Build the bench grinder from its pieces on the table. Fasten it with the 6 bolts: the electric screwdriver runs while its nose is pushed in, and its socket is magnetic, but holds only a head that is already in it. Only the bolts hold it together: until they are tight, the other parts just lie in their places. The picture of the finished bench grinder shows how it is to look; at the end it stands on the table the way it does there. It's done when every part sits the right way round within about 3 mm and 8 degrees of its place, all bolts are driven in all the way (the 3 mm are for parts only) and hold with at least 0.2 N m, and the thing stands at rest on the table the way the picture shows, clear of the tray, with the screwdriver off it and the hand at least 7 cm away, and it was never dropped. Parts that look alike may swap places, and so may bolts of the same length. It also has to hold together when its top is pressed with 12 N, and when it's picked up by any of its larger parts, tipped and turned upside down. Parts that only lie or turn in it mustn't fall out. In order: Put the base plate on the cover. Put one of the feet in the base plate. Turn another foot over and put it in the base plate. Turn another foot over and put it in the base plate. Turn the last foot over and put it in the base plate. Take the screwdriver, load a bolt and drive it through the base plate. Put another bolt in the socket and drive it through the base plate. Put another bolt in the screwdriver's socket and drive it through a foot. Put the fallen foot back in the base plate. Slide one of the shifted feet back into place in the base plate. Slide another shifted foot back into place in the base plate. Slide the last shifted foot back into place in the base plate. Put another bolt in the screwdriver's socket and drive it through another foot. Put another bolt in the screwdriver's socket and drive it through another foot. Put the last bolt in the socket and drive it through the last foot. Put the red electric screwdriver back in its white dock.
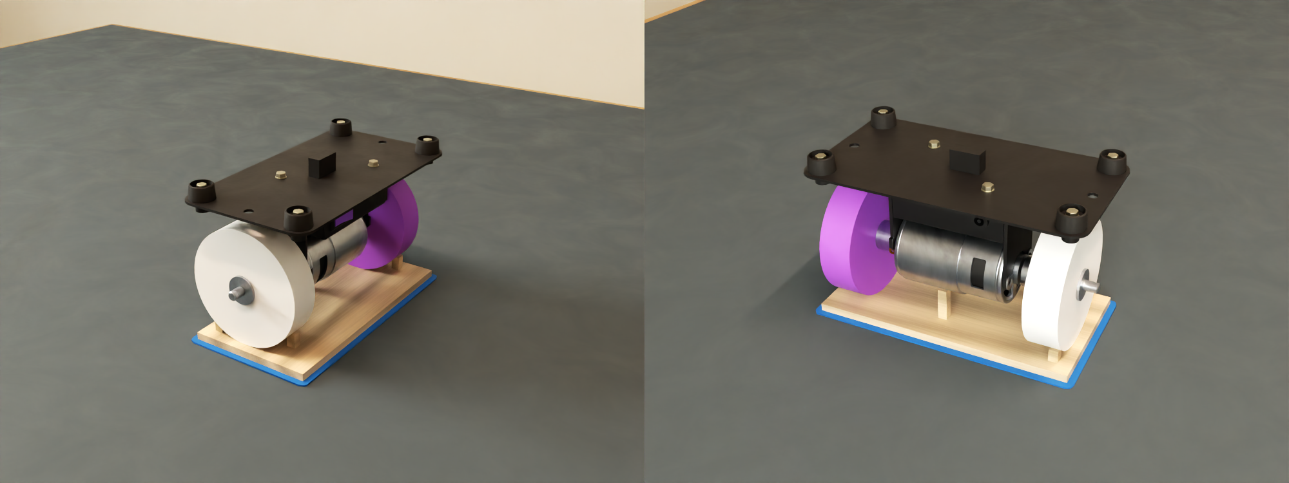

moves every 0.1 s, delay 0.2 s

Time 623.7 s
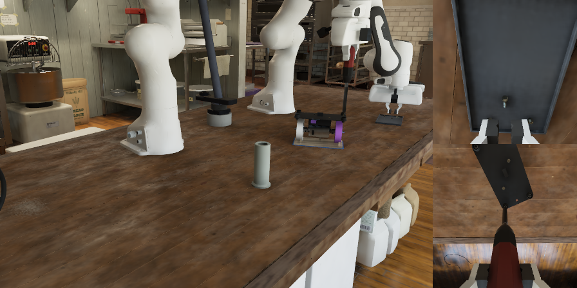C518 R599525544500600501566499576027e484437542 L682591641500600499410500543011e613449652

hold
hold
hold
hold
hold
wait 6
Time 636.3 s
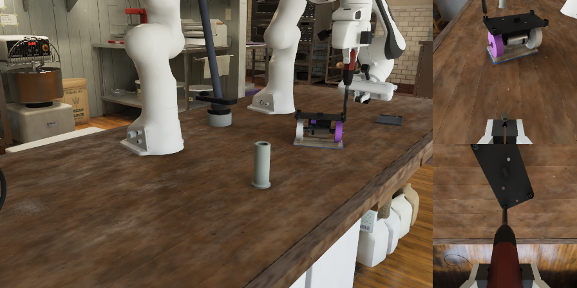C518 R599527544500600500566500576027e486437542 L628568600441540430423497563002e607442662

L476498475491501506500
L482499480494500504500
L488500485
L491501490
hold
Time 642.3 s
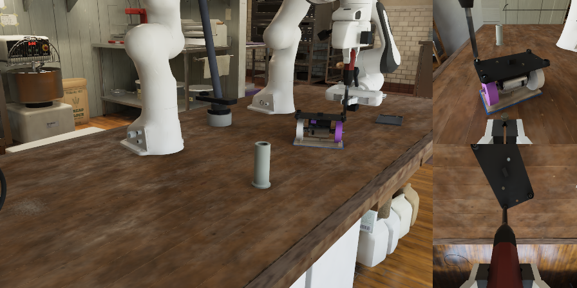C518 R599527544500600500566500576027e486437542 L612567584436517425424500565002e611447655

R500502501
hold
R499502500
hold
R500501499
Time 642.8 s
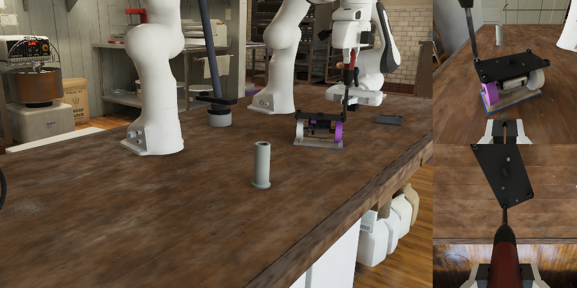C518 R599527544500600500566500575027e486437542 L612567584436517425424500565002e611447655

R501501499
R501502499
R502502500
hold
hold
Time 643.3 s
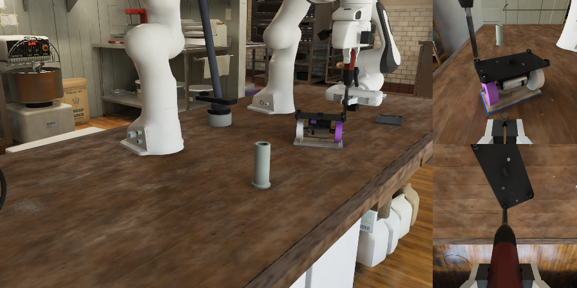C518 R599527544500600501566500576027e486437542 L612567584436517425424500565002e611447655

R499502500
hold
hold
hold
hold
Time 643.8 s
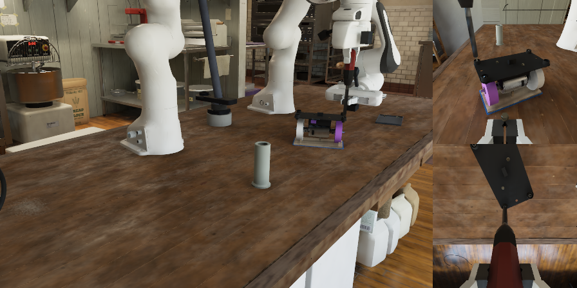C518 R599527544500600501566500576027e486437542 L612567584436517425424500565002e611447655

hold
hold
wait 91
R500501500
R500500500
R500499500
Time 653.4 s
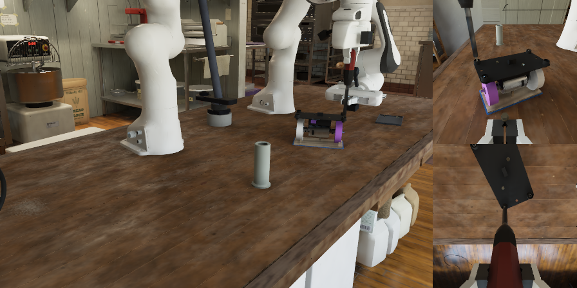C518 R599527544500600501566500576027e486437542 L612567584436517425424500565002e611447655

R500498500
R500496500
hold
hold
hold
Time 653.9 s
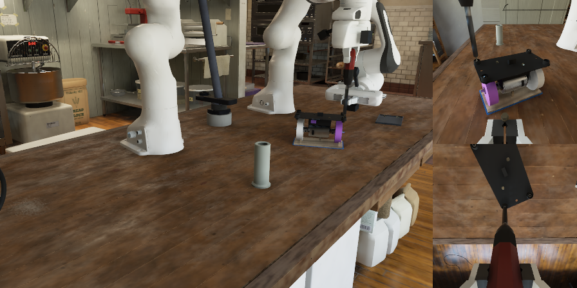C518 R599526544500600501566499576027e485437542 L612567584436517425424500565002e611447655

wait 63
R500500500
hold
R500501500
hold
hold
R500500500
hold
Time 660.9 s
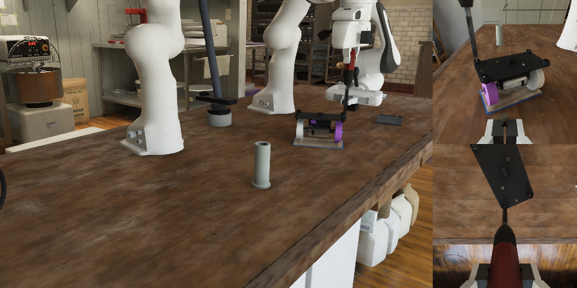C518 R599527544500600501566499576027e485437542 L612567584436517425424500565002e611447655

hold
R500501500
hold
hold
hold
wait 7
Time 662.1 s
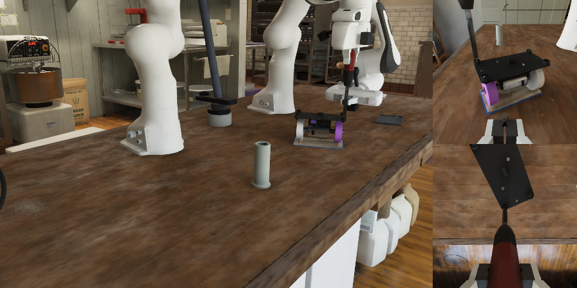C518 R599528544500600501566499576027e486437542 L612567584436517425424500565002e611447655

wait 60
R500500500
R499500500
hold
R499500500
hold
hold
R500500500
R500501500
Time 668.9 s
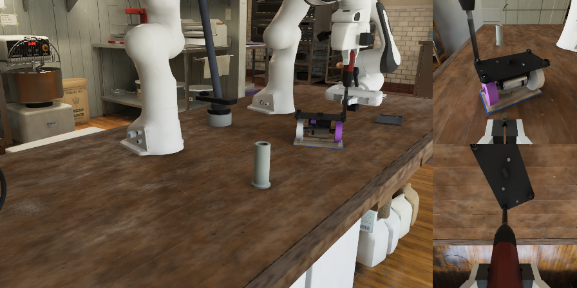C518 R599528544500600501566499576027e485437542 L612567584436517425424500565002e611447655

hold
R499501500
hold
R501500500
hold
R501500501
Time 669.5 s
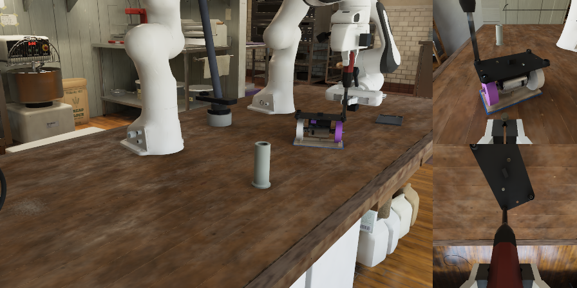C518 R599529544501600501566499576027e485437542 L612567584436517425424500565002e611447655

hold
R499500502
R498500501
hold
R499500499
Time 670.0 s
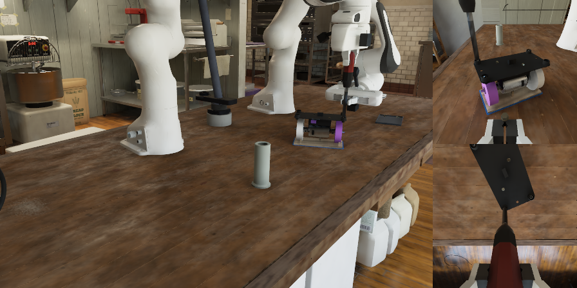C518 R599529545500600500566500575027e485437542 L612567584436517425424500565002e611447655

hold
R500500498
R501500500
hold
hold
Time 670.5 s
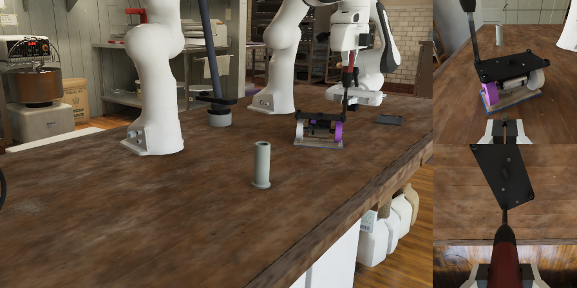C518 R599529544501600501565499576027e485437542 L612567584436517425424500565002e611447655

hold
hold
hold
hold
hold
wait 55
